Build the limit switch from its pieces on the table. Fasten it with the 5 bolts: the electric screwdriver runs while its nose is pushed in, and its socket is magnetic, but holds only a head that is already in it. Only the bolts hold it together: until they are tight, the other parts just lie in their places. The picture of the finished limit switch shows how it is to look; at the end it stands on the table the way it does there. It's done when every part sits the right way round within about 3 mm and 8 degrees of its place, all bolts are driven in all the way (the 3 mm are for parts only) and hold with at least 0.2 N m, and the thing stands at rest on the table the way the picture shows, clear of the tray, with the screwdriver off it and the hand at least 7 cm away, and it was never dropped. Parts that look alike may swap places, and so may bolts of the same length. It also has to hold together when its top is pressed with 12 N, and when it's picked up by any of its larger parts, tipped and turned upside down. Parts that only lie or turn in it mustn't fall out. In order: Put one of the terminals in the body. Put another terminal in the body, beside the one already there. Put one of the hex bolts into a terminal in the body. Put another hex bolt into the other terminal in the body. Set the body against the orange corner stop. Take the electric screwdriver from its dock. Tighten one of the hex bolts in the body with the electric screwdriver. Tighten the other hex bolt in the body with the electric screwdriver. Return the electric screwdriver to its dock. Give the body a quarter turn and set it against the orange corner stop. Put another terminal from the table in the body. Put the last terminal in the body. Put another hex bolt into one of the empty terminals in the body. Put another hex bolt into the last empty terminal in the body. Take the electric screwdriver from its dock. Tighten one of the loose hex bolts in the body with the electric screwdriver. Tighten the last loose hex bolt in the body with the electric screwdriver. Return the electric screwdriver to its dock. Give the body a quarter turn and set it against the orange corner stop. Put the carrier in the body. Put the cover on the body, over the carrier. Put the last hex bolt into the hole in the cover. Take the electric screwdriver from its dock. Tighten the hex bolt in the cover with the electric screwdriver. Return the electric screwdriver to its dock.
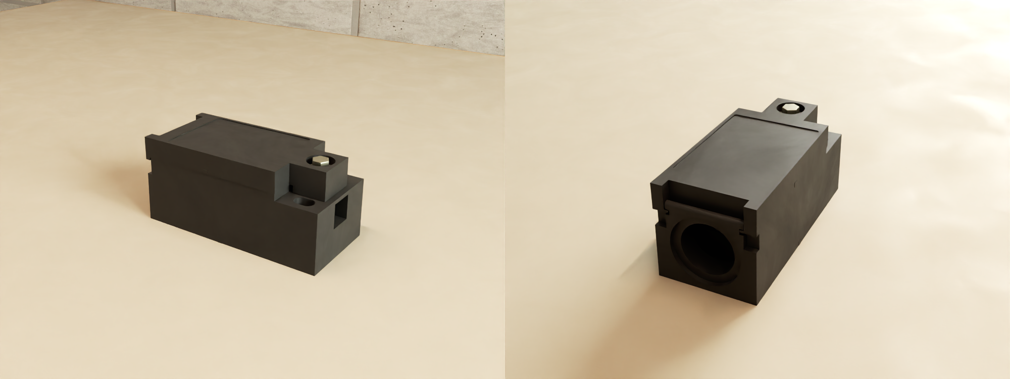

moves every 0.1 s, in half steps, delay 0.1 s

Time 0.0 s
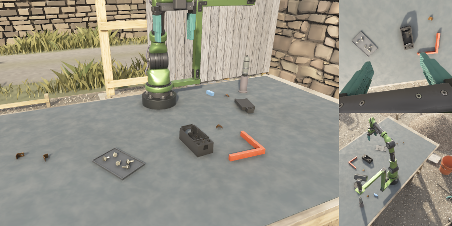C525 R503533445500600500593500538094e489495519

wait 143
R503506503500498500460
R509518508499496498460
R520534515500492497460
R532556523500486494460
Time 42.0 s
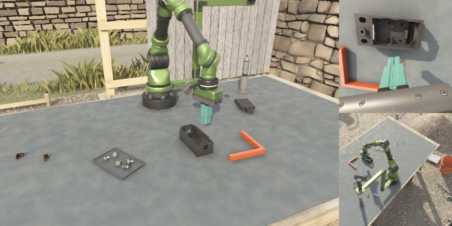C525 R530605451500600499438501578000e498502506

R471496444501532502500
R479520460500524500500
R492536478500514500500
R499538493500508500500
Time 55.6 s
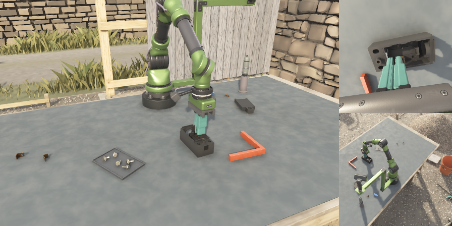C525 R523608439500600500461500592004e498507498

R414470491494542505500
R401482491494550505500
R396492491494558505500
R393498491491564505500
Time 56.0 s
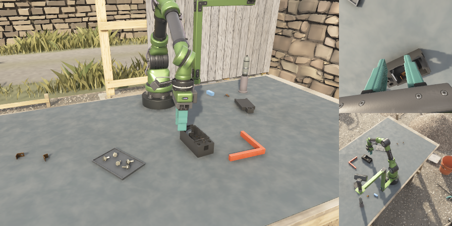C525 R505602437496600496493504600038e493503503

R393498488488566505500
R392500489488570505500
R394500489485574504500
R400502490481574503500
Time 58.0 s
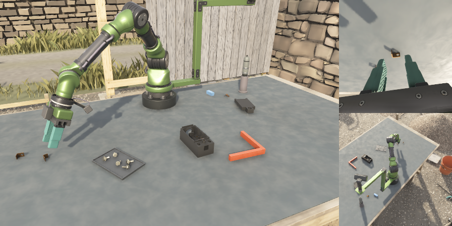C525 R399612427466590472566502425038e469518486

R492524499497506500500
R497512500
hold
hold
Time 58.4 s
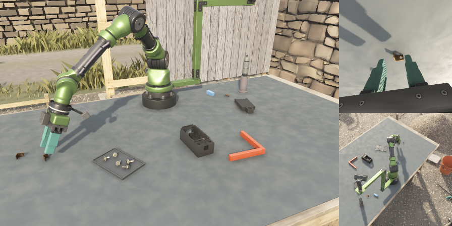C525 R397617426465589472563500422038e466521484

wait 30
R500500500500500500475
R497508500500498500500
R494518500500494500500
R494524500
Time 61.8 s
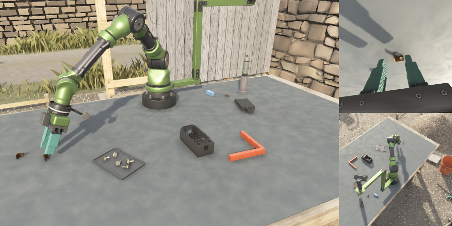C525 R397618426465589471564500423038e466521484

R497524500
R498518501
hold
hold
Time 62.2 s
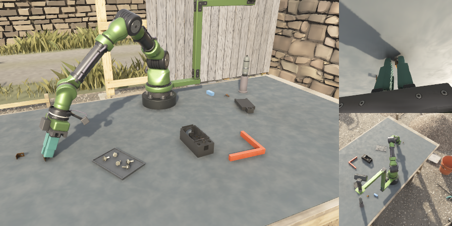C525 R396622426466589470565500424014e463524483

hold
hold
R500502500500500500500
hold
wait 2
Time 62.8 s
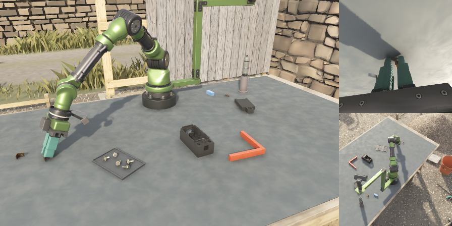C525 R396622426466589470565500424014e463523483

hold
R500502500500500500487
hold
hold
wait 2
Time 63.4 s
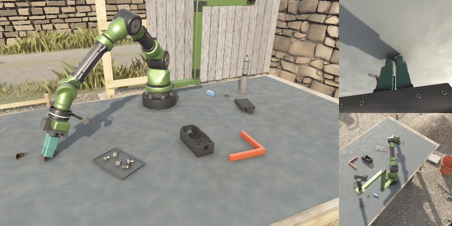C525 R396622426465589470565500424010e463523483

hold
hold
hold
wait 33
R500494500
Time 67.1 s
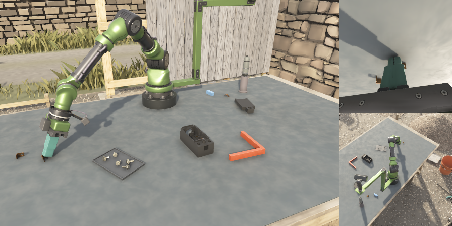C525 R396622426466589470565500424000e463523483

R501480502503498500500
R514466504508494504500
R537458510521486509500
R564460520532478513500
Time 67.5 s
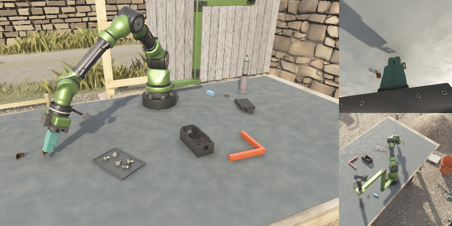C525 R398617427465590473568505427000e465522484

R582468526541472515500
R588478528548468514500
R588486528553466513500
R584492529556466513500
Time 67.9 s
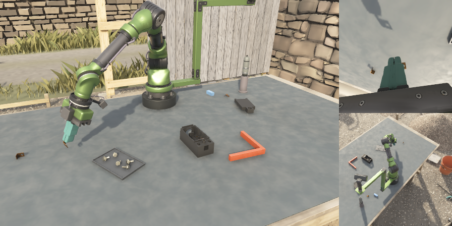C525 R416610432459591493580532449000e483518484

R581496528557466509500
R580496527559466505500
R580496527559466502500
R580496524560468500500
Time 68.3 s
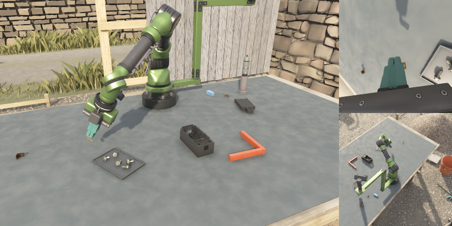C525 R433609438452586519585551488000e497520483

R579498525561470498500
R579500525561470495500
R582502526560472491500
R586504524559474490500e538542486
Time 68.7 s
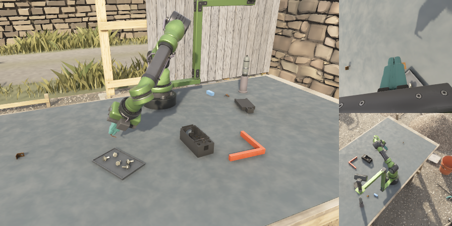C525 R450608443446573543584544530000e506526481

R589508525558478488500
R586512524555482488500
R577518527549486487500
R567524524539488488500
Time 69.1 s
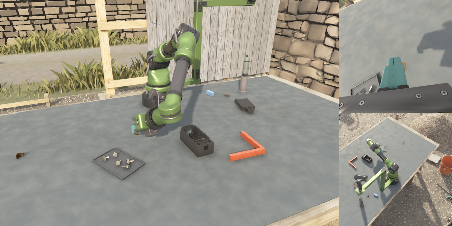C525 R469610449443555561580519557000e513535478

R549530518528492490500
R533532511520496493500
R515530506513498497500
R504524502
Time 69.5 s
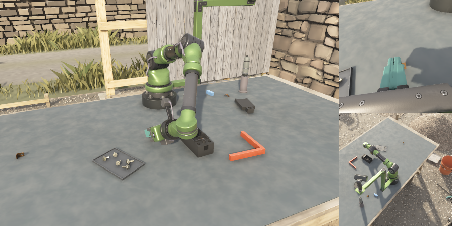C525 R479617452443546568577501564000e517544476

R500512500
hold
hold
hold
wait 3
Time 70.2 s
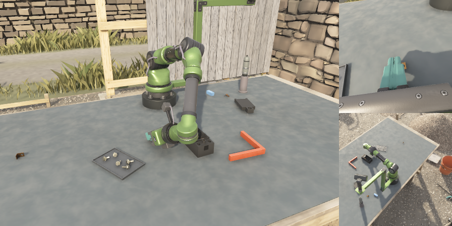C525 R479619452443545569577501564000e517546475

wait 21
R500504500
R500508500500500500520
hold
R500506500
hold
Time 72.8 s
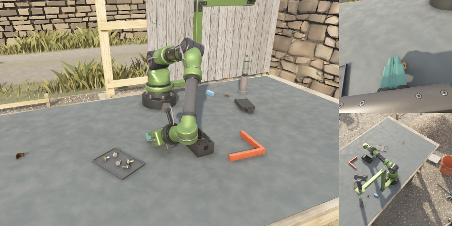C525 R479619452443545569577501564000e517547474

hold
hold
hold
hold
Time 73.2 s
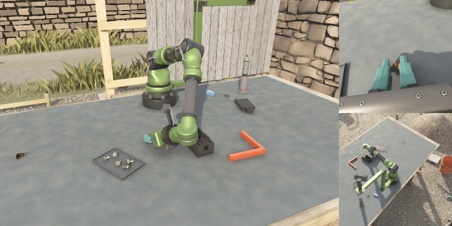C525 R479620452443545569577501564020e517547474

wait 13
R498500501495500494500
R498498501487500488500
R498498504476500481500
R498498504467500473500
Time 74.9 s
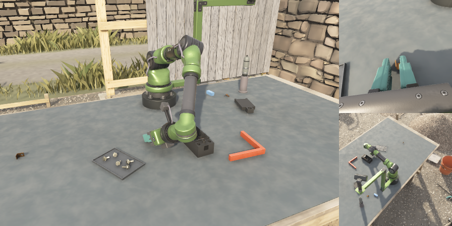C525 R478620452445551566577500564020e516543475

R498498504460500468500
R500498503459500467500
R498498501459500467500e466420550
R497498503459500467500
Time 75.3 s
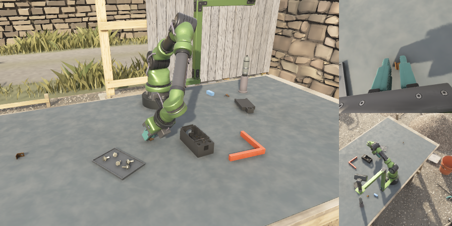C525 R478620453460577549577500564020e510524484

R497500503460500468500
R497500503460500468500
R496502501463500468500
R496502501466500471500
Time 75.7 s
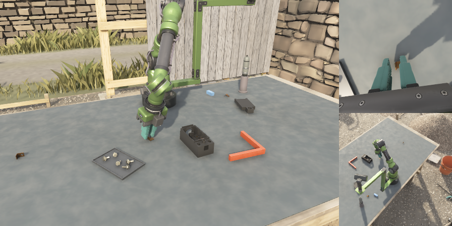C525 R477620454481596522578500563020e501510495

R497502500474500478500
R497500500482500484500
R499500498488500492500
R500500500495500497500
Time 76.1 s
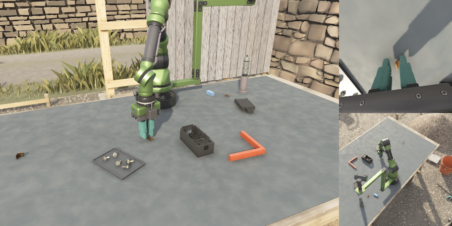C525 R477620454498600502578500563020e491503501

hold
hold
hold
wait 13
R500504500
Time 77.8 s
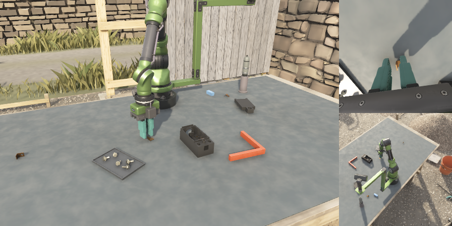C525 R477620454500600500578500563020e490503502

R502506499500502500480
hold
R500500500
hold
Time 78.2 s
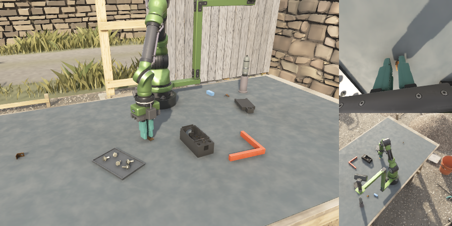C525 R477621454500600500578500562009e491503502

hold
hold
hold
hold
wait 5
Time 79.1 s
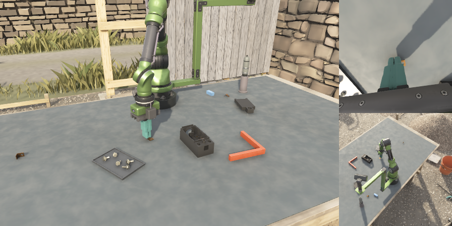C525 R477621454500600500578500562000e490503502

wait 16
R500498500500498500500
R503482500500494500500
R512464498500486500500
R535448492500466500500
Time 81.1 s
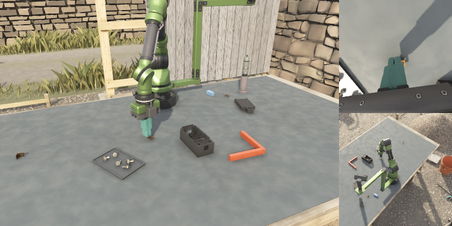C525 R477618454500600500576500565000e490503503

R561442485500448500500
R578446481502432499500
R587456479502422499500
R590464479499420498500
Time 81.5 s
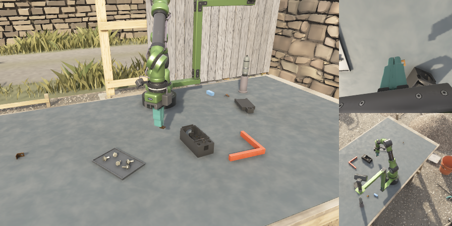C525 R491607451500600500543500590000e492499510

R587472479499420498500
R587482479500424500500
R587492482500430500500
R575506487499444498500
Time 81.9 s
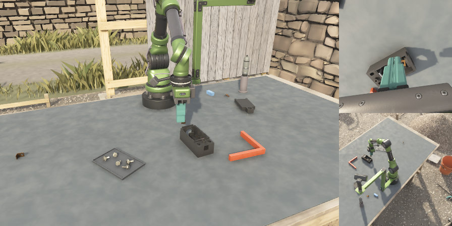C525 R508602447500600500492500600000e495500509

R559522492499460498500
R536534496499476498500
R516540500500488500500
R506538500
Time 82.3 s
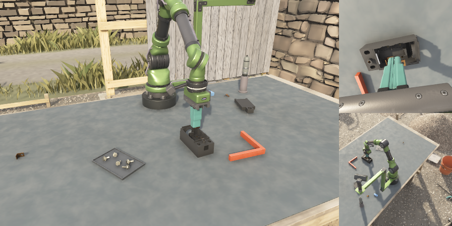C525 R521607445501600500460500591000e498503504

R504530502
R501516502499500498500
hold
hold
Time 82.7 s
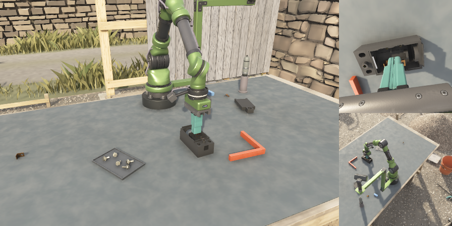C525 R522612445501600500459500591000e500505501

R500500500
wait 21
R500504500
R503508500
R503510503
R503510503
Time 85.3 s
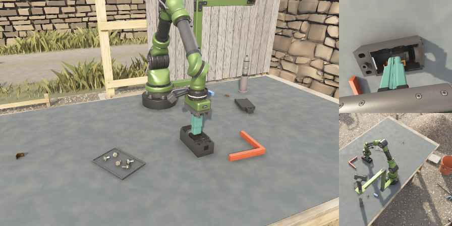C525 R522613445501600500459501591000e500505501

R501508502
R502508499
R500508500
R501508502
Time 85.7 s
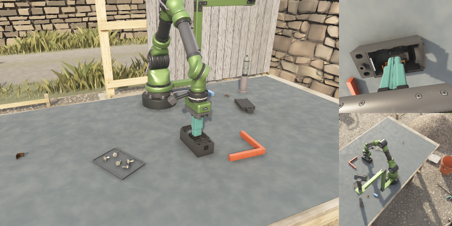C525 R522615446501600500459501591000e500506500

hold
hold
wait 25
R500500500500500500514
R500500500500500500507
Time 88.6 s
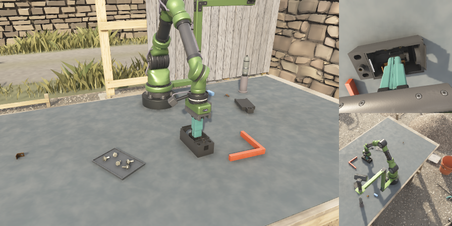C525 R522616446501600500459501591000e501506500

hold
hold
hold
hold
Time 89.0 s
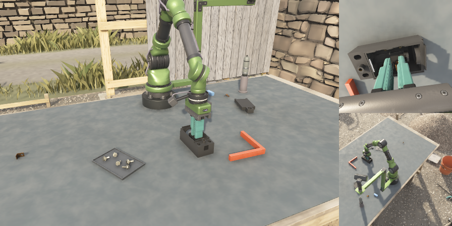C525 R522616446501600500459501591012e501506500

hold
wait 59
R500496500
R500482500
R499468498500502500500
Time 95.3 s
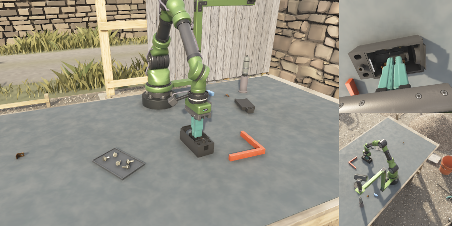C525 R522615446501600500459501591005e500506500

R497458497500512500500
R494454492500526500520
R480458483503548500500
R464464473503566500500
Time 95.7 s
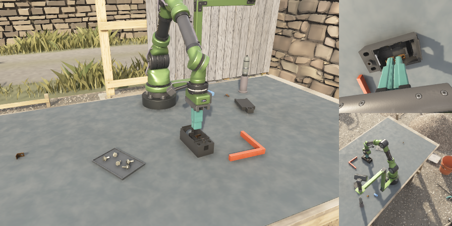C525 R521606445501600500472501596005e499503504

R454476470500576500500e503500500
R451488470500578500500
R457496471500578500500
R460498471501578502500
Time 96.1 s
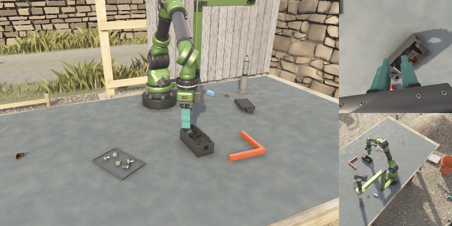C525 R511601438501600500528500596025e499503504

R463500474501578502500
R463502474500578500500
R464504473500580500500
R464504473500580500500
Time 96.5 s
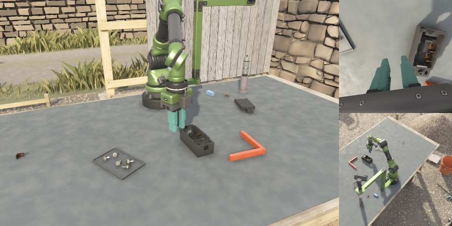C525 R503602432501600500577499564025e500506500

R465504474500578500500
R465504474500578500500
R468504475500580500500
R468506475500580500500
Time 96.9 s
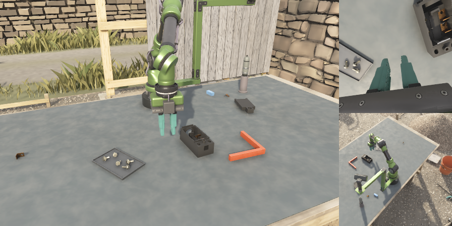C525 R496602426501600500600499510025e501509496

R467504476500578500500e516524479
R465504477501578502500
R467506476501578502500
R464508476500578500500
